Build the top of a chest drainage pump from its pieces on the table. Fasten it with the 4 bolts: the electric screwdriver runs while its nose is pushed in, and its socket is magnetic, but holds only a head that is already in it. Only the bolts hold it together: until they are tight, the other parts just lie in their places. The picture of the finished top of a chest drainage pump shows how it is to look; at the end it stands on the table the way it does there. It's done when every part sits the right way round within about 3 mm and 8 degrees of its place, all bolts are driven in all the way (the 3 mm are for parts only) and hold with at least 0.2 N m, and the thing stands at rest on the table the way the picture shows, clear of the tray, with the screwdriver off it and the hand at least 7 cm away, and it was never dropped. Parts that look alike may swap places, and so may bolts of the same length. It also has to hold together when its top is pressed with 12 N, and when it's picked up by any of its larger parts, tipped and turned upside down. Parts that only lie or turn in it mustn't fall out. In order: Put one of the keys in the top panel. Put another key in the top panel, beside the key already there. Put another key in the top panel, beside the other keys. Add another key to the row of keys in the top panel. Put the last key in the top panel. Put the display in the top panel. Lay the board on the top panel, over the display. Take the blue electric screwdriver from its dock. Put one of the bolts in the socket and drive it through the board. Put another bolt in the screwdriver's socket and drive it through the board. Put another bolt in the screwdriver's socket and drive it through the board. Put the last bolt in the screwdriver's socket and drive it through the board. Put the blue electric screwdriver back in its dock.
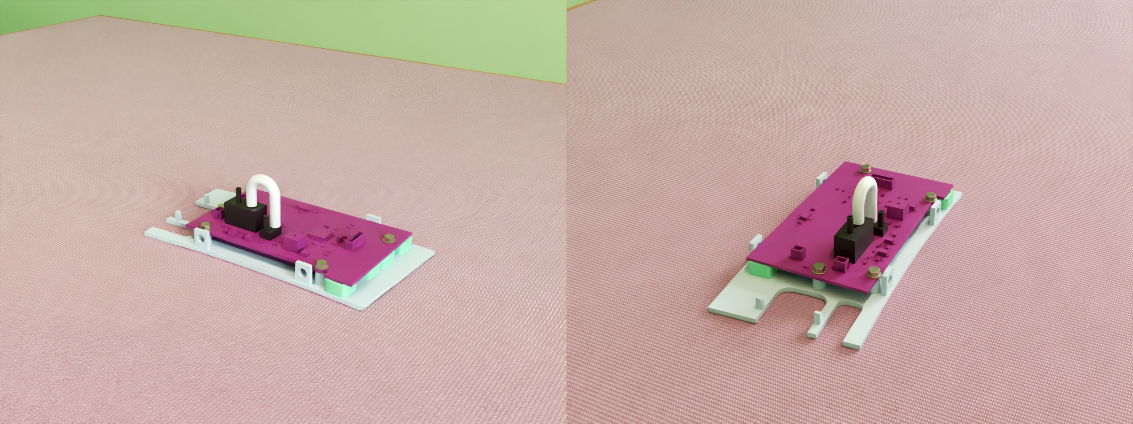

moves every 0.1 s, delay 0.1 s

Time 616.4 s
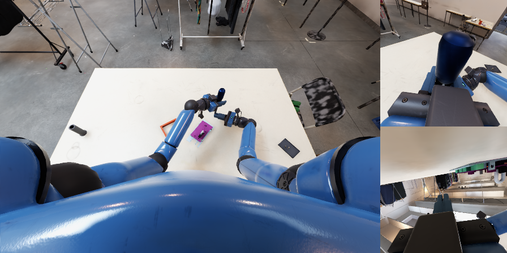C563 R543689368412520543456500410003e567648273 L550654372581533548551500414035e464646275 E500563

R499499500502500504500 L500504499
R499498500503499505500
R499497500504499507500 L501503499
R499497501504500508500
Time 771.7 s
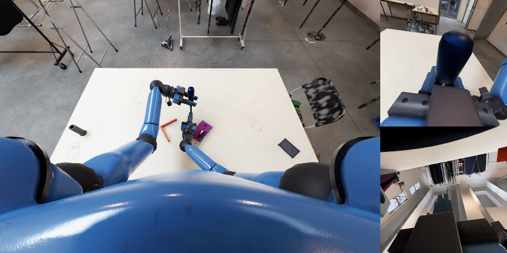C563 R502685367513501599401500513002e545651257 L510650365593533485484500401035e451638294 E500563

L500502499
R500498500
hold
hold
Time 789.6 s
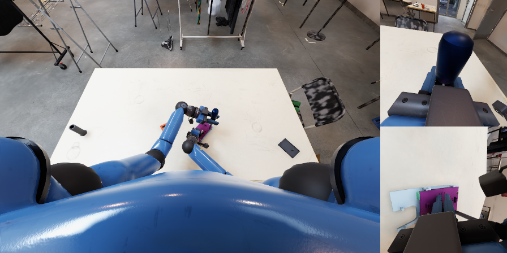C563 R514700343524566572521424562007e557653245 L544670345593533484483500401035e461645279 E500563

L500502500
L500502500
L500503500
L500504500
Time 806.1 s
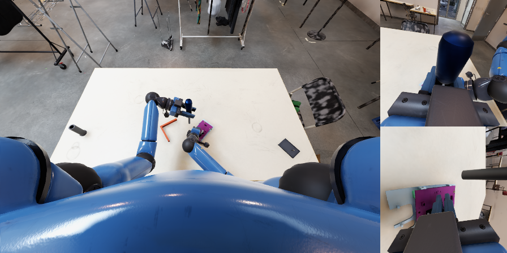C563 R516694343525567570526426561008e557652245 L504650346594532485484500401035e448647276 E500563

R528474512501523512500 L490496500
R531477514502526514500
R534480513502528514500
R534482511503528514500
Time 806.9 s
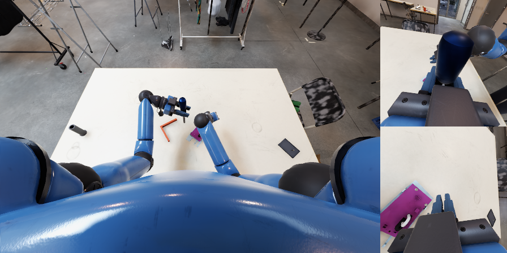C563 R546675354544578544586449503008e551652258 L500649346593533485484499401035e447647277 E500563

R534487503505529511500
R535488503505530510500
R535489502505529510500
R534490500506529509500
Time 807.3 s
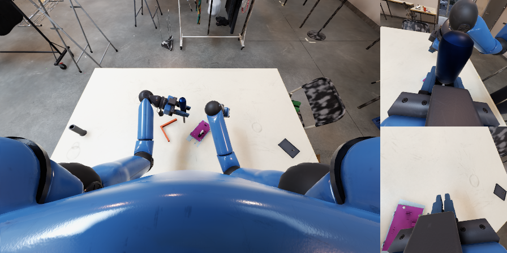C563 R559670356547582531586463466008e551650266 L500649346593533485484499401035e447647277 E500563

R534491499506529508500
R535493499506529508500
R535494499506530508500
R536495499507530507500
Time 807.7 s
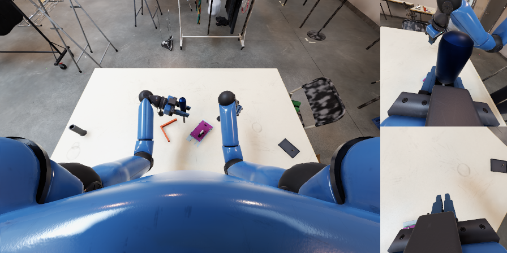C563 R575667356547587517565479427008e554648274 L500649346593533485484499401035e447647277 E500563

R537496499508529506500
R538496499508529506500
R538497498509529505500
R539500496509529504500
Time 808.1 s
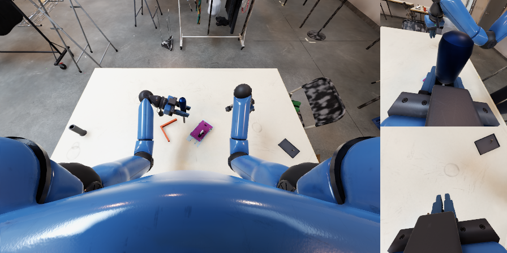C563 R591665356543590507527494404008e560646280 L500649346593533485484499401035e447647277 E500563

R539501494509529505500
R538502492509530505500
R537504490508530504500
R536506489507530504500
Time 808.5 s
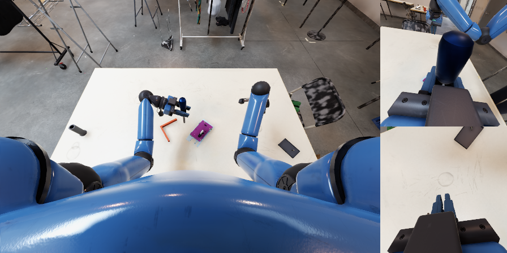C563 R609666353538592500481508402008e567644283 L500649346593533485484499401035e447647277 E500563

R536507487507530504500
R534508484507530504500
R533509481506530504500
R532510479505530504500
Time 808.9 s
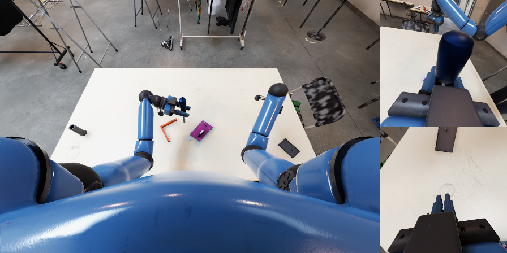C563 R625669347530595493438514423008e575642283 L500649346593533485484499401035e447647277 E500563

R531511477504530504500
R530512475504531504500
R528513474503531504500
R526515472502530504500
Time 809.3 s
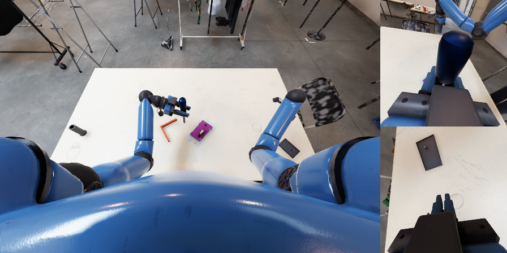C563 R639675337519597487409513461008e583641282 L500649346593533485484499401035e447647277 E500563

R524515470501530504500
R522514469500531504500
R521516467500531505500
R520518466499530505500
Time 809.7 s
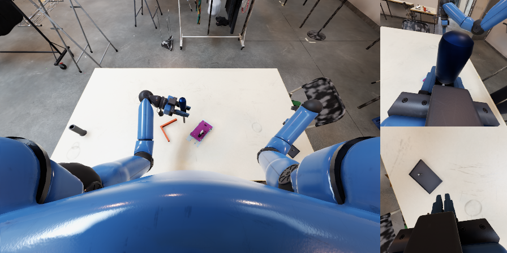C563 R649682323505598482401506508008e591639278 L500649346593533485484499401035e447647277 E500563

R519519468499529504500
R519521471499527503500
R514518477500521502500
R509512485500514501500
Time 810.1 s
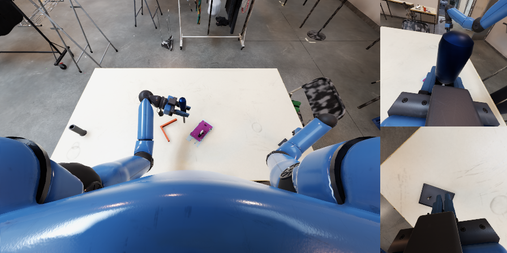C563 R658691310490598482413501549008e598637275 L500649346593533485484499401035e447647277 E500563

R505506493500507500500
R502501498
hold
hold
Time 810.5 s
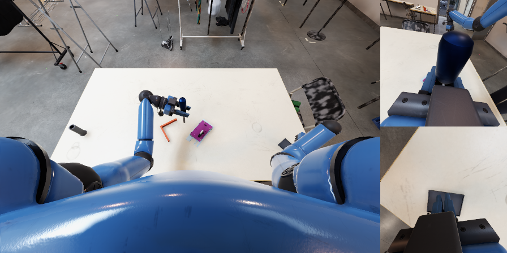C563 R660693307488598483418500557008e599637274 L500649346593533485484499401035e447647277 E500563

hold
hold
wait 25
R500500500500498500500
R500500500501495501500
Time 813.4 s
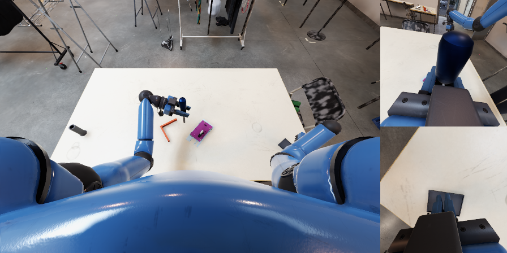C563 R660693307488598483418500557008e599637274 L500649346593533485484499401035e447647277 E500563

R500500500502489502500
R501500499503481503500
R501500500504475503500
R501501500504471504500
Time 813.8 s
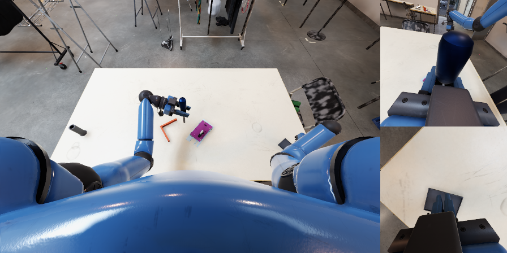C563 R660694307489598484407495537008e599637274 L500649346593533485484499401035e447647277 E500563

R501501500504470504500
R502501500504470504500
R501501500504469504500
R501501500505469503500
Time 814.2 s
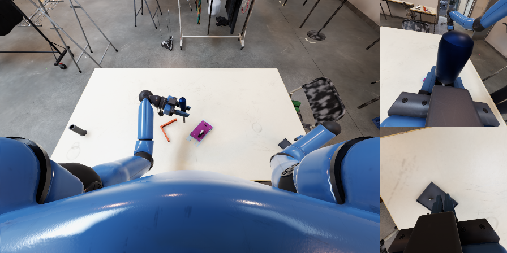C563 R661694307490598485401488491008e599637273 L500649346593533485484499401035e447647277 E500563

R501501500505470503500
R501501500504469504500
R501501500503469504500
R502502500503469503500
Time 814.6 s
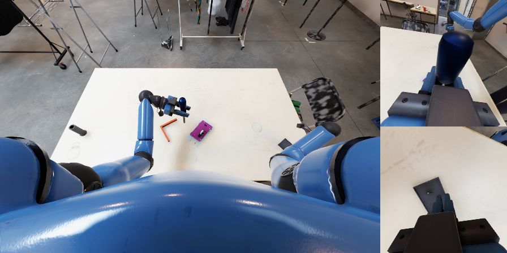C563 R661695308491599487418485445008e599637273 L500649346593533485484499401035e447647277 E500563

R502502501504469503500
R501502500504470503500
R501501500504470503500
R501501500503469503500
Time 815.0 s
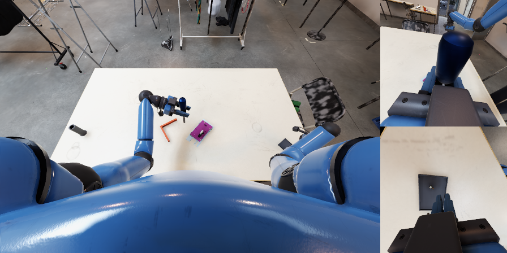C563 R661696308492599489452486413008e598638272 L500649346593533485484499401035e447647277 E500563

R501501500503469502500
R501501501504469502500
R502502500503469503500
R502502500503469502500
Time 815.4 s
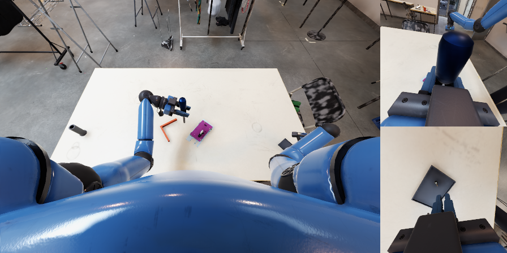C563 R662697308493599491499490400008e598638272 L500649346593533485484499401035e447647277 E500563

R502501500503469502500
R501501500503469502500
R501501500503469502500
R502501500503469502500
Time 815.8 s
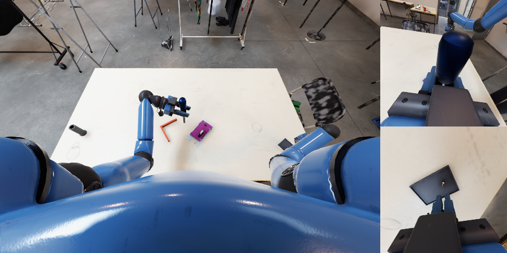C563 R663698308494599492546496411008e598638272 L500649346593533485484499401035e447647277 E500563

R502501501502469501500
R502501501502469501500
R501502500503469502500
R501502500503469501500
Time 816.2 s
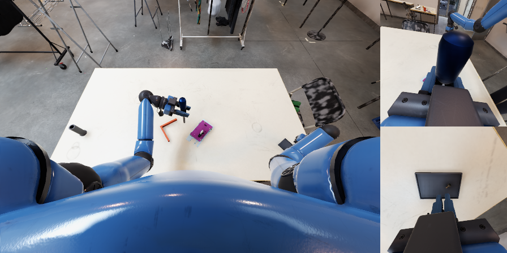C563 R663698309495600493582500442008e598638271 L500649346593533485484499401035e447647277 E500563

R501502500502470501500
R501501500502469501500
R502501501502469501500
R501501501502469501500
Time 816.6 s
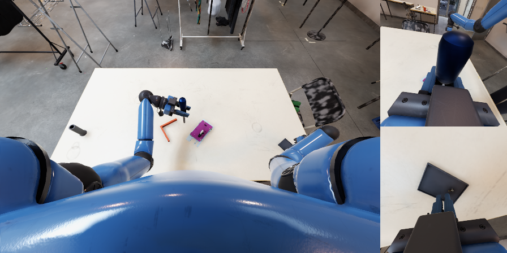C563 R664699309496600495599504487008e598638271 L500649346593533485484499401035e447647277 E500563

R502501501502469500500
R502502500502469500500
R501501500502469500500
R501501500502469500500
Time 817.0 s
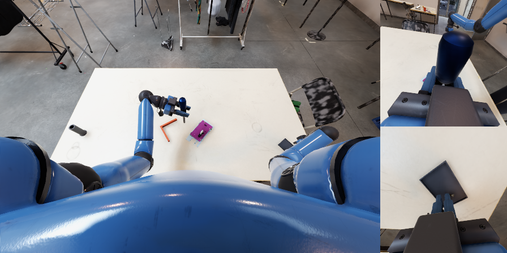C563 R665700309497600496594504534008e597639271 L500649346593533485484499401035e447647277 E500563

R501501500501469500500
R501501500501469500500
R502501500502469500500
R502501500502469500500
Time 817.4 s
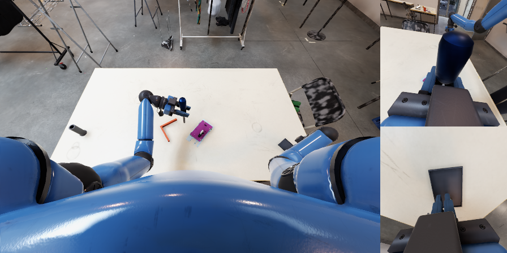C563 R665701309498600497567503574008e597639270 L500649346593533485484499401035e447647277 E500563

R501501500501469500500
R501502501501470499500
R501503501501474499500
R501505500501481500500
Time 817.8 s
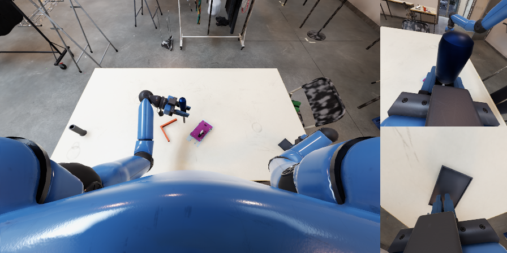C563 R666702309500600499527501596008e597639270 L500649346593533485484499401035e447647277 E500563

R501506500500488500500
R501506500500494499500
R500506500
R499505499
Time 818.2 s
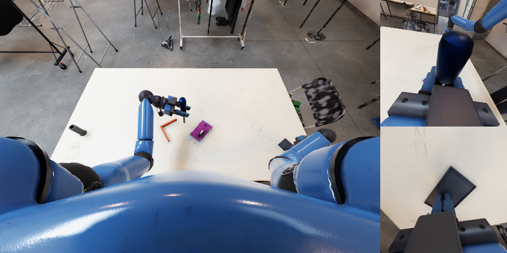C563 R666704310500600499511501599008e597639270 L500649346593533485484499401035e447647277 E500563

R499503499500501500497
hold
hold
R500501500500500500504
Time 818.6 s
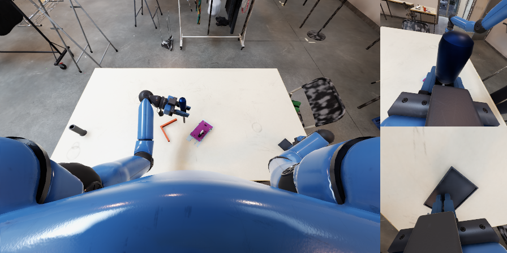C563 R666705310500600499512500599005e597639270 L500649346593533485484499401035e447647277 E500563

R500501499500500500504
hold
hold
hold
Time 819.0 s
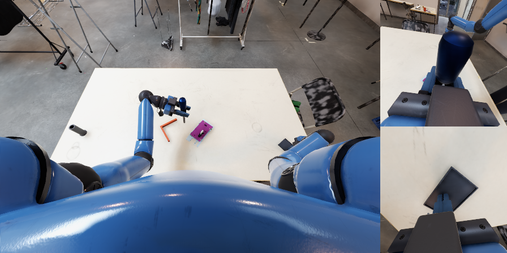C563 R666705309500600500512500599003e597639270 L500649346593533485484499401035e447647277 E500563

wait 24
R500500500
R500497500
R499493500
R496487502499499499500
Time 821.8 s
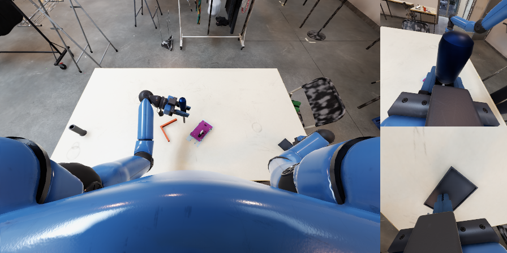C563 R666704310500600500512500599003e597639270 L500649346593533485484499401035e447647277 E500563

R491485504498499496500
R481487508496498492500
R472491513495497488500
R465495517495495485500
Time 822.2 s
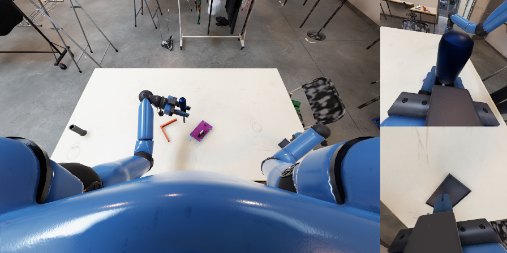C563 R658698313512599495509504600003e586644269 L500649346593533485484499401035e447647277 E500563

R461497519495494483500
R459498520497493482500
R458498520499492482500 L501499500
R458497520500490481500 L506498502
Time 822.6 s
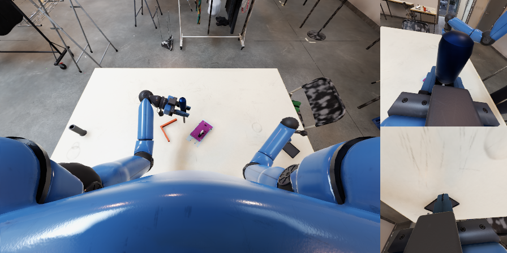C563 R640697322540592493500508600003e568650263 L500649346593533485484499401035e447647277 E500563

R458497521501489482500 L514498505500499500500
R458497524503488482500 L527497508500498500500
R459497525505486483500 L537496511499497500500
R459496525506484484500 L544496514499496500500
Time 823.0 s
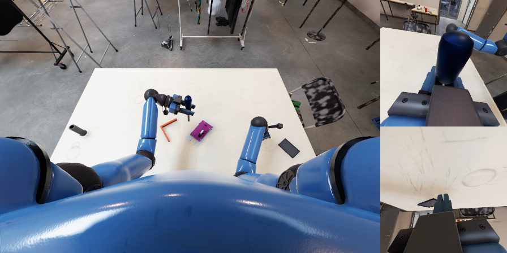C563 R622696332564577506483506598003e558652253 L511648350594533487486499401035e451646279 E500563

R458495524507484485500 L547495515500495500500
R458494525508483485500 L549495515500496500500
R458494526508481486500 L549495515500496500500
R455496526509479488500 L549496515500496500500
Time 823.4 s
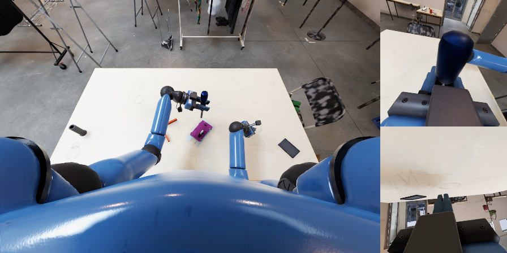C563 R603693343575558532459503591003e556653244 L533646357594533492492498400035e458643285 E500563

R453497526509478489500 L548496515500496500500
R453496526509477490500 L548495515501495501500
R453495527509476492500 L546495514501495501500
R452496527509475493500 L541497513501497500500
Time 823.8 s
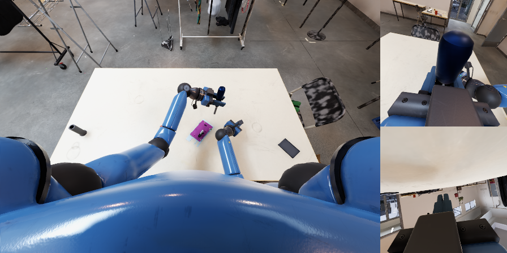C563 R581691355565540564430499572003e557652240 L554645363594533498498498400035e467637292 E500563

R451496526509475493500 L533500511501498500500
R456497523507476494500 L522505508501498500500
R462498519506478496500 L512508505501498500500
R472499512504484497500 L505506502
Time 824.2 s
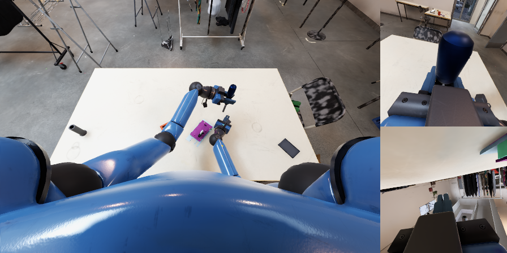C563 R562690365541526587409500542003e557652239 L565648367594533500501500400035e473633295 E500563

R483499507502490498500 L501504500
R493499504
hold
hold
